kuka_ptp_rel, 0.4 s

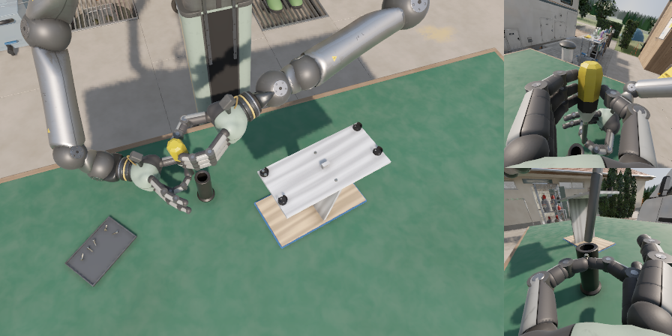R joints -3 38 -16 65 -59 52 81, 430 -226 851, 46 89 2, 89 -46 0, 0, tips 0 -8 128, 23 78 145, 0 5 130, -23 78 145. L joints 45 22 -89 100 5 -6 145, 462 -229 1025, 29 -95 -14, -94 -31 14, 27, tips 0 24 144, 23 -20 146, 0 -20 146, -23 -20 147. Torso joints 842. Base. Camera 863 -233 1634, -46 18 -87, 33 94 2

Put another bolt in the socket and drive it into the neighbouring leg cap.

R: PTP_REL {A1 -0.13, A2 -0.21, A3 0.21, A4 0.31, A5 0.09, A6 -0.37, A7 0.15}
L: GRIP(12.1)
